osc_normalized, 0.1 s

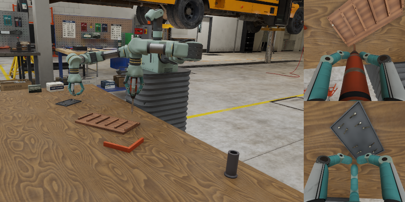R 550 -187 52, 0 6 -100, -57 -82 -5, 14, tips 0 -15 133, 13 7 133, -13 7 132. L 411 357 181, 0 -8 -100, 47 -88 7, 26, tips 0 22 145, 18 -10 145, -18 -10 145. Base. Camera 1074 1505 502, -54 -80 -27, -83 55 4

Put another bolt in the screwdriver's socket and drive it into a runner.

[0.003, -0.002, -0.008, -0.004, 0.001, -0.014, 0.81, 0.000, 0.000, 0.000, 0.000, 0.000, 0.000, 0.000, 0.000, 0.000, -0.002, 0.028, -0.042, 0.013, 0.003, 0.001, 0.83, 0.000, 0.000, 0.000, 0.000, 0.000, 0.000, 0.000, 0.000, 0.000, 0.000, 0.000, 0.000]
